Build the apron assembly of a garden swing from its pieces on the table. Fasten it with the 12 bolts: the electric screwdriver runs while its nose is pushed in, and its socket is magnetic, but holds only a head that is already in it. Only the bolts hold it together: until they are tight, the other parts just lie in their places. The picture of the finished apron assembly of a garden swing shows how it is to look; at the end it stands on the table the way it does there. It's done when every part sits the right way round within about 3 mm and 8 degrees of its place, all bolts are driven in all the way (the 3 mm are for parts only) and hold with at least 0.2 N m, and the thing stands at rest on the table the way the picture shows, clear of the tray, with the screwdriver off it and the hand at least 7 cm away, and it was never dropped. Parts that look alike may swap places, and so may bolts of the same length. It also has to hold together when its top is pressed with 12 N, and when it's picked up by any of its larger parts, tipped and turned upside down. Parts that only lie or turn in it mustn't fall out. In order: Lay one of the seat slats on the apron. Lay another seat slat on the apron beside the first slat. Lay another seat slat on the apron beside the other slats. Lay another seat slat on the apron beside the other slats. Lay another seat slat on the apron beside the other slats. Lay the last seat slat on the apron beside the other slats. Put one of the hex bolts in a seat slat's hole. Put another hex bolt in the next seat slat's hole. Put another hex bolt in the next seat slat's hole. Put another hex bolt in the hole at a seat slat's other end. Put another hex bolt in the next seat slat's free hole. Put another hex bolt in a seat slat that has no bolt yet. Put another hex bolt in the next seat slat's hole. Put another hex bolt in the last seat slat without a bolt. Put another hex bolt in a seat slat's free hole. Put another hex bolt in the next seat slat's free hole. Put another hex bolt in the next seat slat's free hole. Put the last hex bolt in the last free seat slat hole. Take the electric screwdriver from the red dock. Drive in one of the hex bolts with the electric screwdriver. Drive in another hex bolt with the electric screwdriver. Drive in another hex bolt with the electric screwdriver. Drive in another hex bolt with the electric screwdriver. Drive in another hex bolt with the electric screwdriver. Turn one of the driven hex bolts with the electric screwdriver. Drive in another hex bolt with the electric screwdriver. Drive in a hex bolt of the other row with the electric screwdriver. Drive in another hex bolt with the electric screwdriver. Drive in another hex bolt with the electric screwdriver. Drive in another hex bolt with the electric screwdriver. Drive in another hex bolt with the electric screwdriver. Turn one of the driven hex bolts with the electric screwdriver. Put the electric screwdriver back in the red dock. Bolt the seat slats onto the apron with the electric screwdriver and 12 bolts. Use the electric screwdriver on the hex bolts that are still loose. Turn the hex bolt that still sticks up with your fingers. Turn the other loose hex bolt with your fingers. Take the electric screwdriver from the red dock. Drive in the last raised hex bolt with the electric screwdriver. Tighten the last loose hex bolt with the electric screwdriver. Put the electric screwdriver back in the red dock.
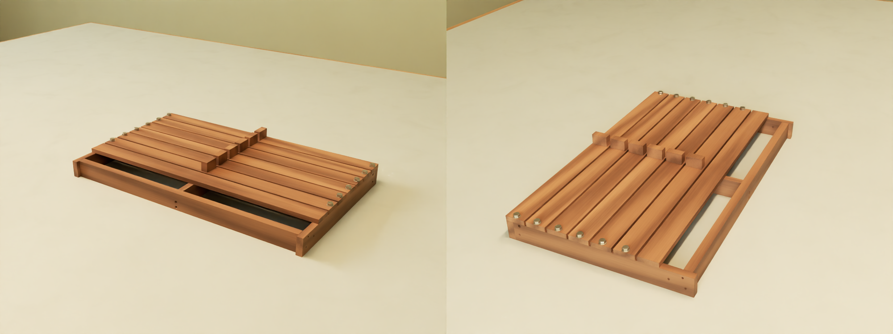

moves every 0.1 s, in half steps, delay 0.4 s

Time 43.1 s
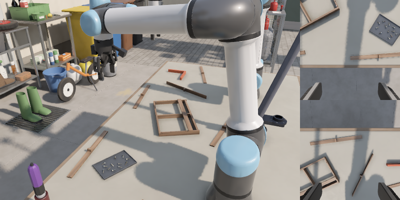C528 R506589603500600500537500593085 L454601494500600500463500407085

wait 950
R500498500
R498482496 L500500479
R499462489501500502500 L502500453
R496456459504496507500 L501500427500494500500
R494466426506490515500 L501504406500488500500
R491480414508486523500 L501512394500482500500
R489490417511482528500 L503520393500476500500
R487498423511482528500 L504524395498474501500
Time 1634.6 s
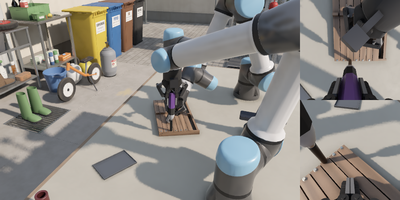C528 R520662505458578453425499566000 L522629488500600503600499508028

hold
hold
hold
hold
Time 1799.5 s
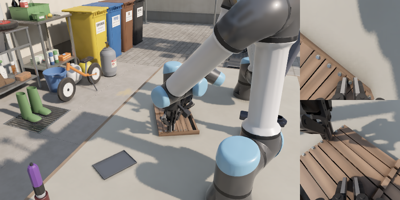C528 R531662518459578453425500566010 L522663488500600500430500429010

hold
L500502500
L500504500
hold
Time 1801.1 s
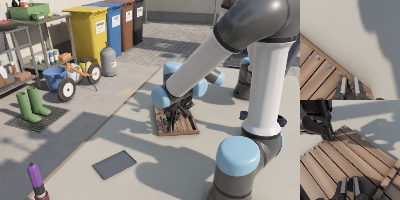C528 R531662518459578453425500566010 L522663488500600500430500429010

hold
hold
hold
hold
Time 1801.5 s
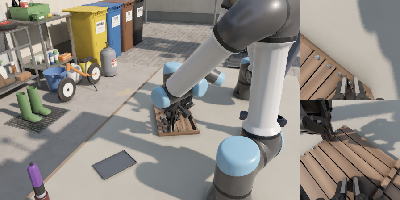C528 R531662518459578453425500566010 L522663488500600500430500429010

hold
hold
hold
hold
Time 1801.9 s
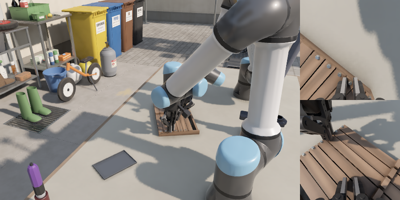C528 R531662518459578453425500566010 L522663488500600500430500429010

hold
hold
hold
hold
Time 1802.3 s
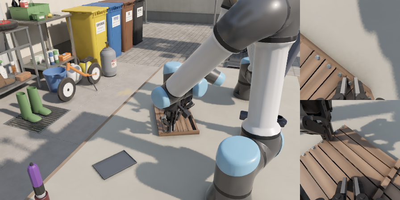C528 R531662518459578453425500566010 L522663488500600500430500429010

hold
hold
hold
hold
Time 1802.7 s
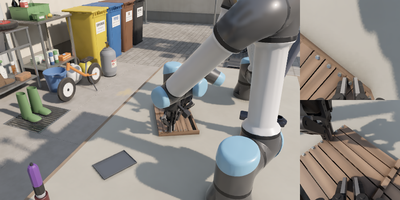C528 R531662518459578453425500566010 L522663488500600500430500429010

hold
hold
hold
hold
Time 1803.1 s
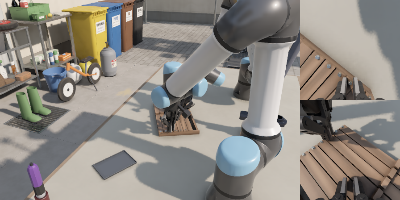C528 R531662518459578453425500566010 L522663488500600500430500429010

hold
hold
hold
hold
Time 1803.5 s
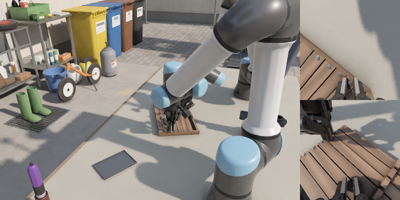C528 R531662518459578453425500566010 L522663488500600500430500429010

hold
hold
hold
hold
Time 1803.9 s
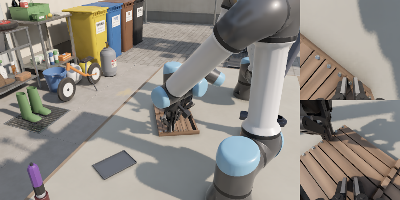C528 R531662518459578453425500566010 L522663488500600500430500429010

hold
hold
hold
hold
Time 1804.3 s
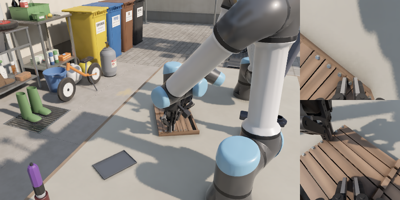C528 R531662518459578453425500566010 L522663488500600500430500429010

hold
hold
hold
hold
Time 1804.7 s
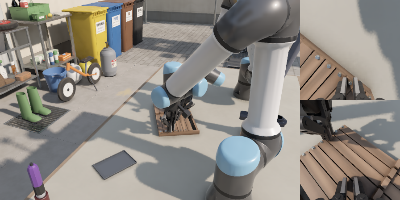C528 R531662518459578453425500566010 L522663488500600500430500429010

hold
hold
hold
hold
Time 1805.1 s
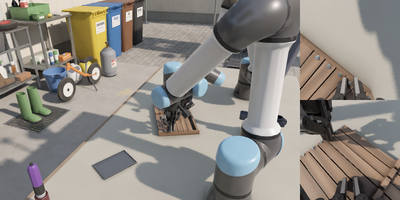C528 R531662518459578453425500566010 L522663488500600500430500429010

hold
hold
hold
hold
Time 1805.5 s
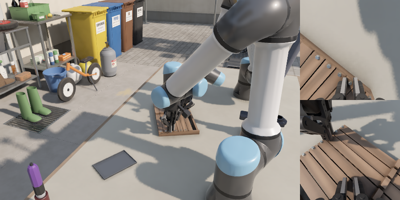C528 R531662518459578453425500566010 L522663488500600500430500429010

hold
hold
hold
hold
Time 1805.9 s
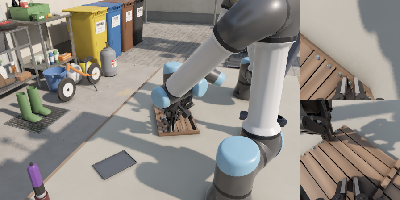C528 R531662518459578453425500566010 L522663488500600500430500429010

hold
hold
hold
hold
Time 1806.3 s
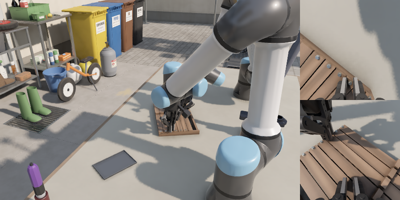C528 R531662518459578453425500566010 L522663488500600500430500429010

hold
hold
hold
hold
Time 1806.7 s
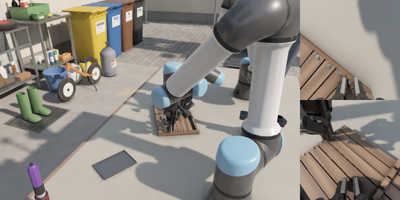C528 R531662518459578453425500566010 L522663488500600500430500429010

hold
hold
hold
hold
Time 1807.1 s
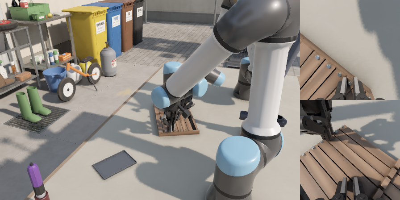C528 R531662518459578453425500566010 L522663488500600500430500429010

hold
hold
hold
hold
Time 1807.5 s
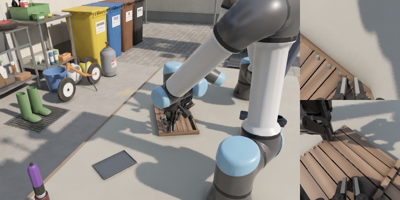C528 R531662518459578453425500566010 L522663488500600500430500429010

hold
hold
L500500500
hold
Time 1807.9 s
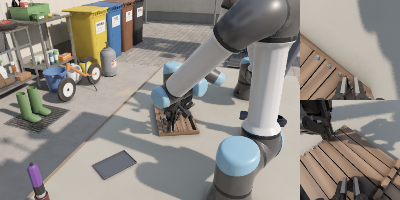C528 R531662518459578453425500566010 L522663488500600500430500429010

L500498500500500500490
hold
L500500500
hold
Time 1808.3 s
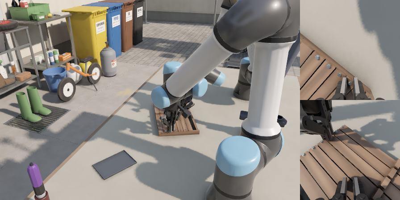C528 R531662518459578453425500566010 L522663488500600500430500429010

hold
hold
hold
hold
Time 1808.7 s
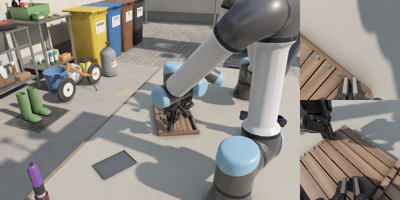C528 R531662518459578453425500566010 L522663488500600500430500429005

hold
hold
hold
hold
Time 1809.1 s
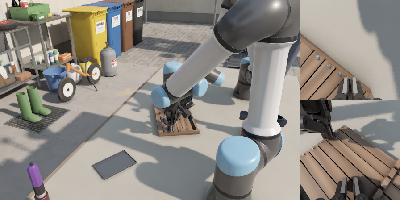C528 R531662518459578453425500566010 L522663488500600500430500429005

hold
hold
hold
hold
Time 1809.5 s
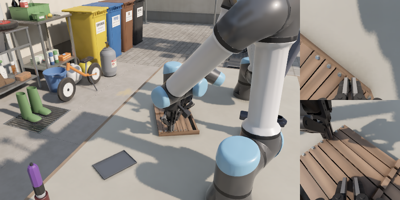C528 R531662518459578453425500566010 L522663488500600500430500429004

hold
hold
hold
hold
